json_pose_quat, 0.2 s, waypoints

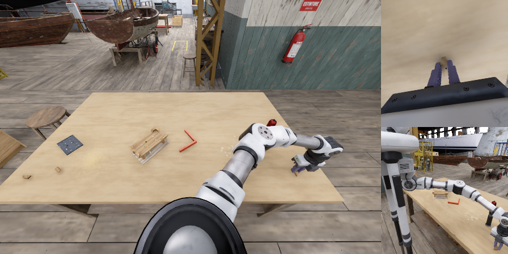R 560 -574 21, 0 0 -100, -3 -100 0, 16. Base. Head 0 46. Camera 251 0 680, 69 0 -72, 0 -100 0
{"arm": {"position": [0.560, -0.574, 0.021], "rotation": [0.001, 1.000, -0.016, 0.000], "gripper": 0.016}, "base": [0.000, 0.000, 0.000], "head": [-0.001, 0.804]}

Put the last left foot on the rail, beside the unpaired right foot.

{"arm": {"position": [0.564, -0.551, 0.045], "rotation": [0.001, 1.000, -0.025, 0.000], "gripper": 0.008}}
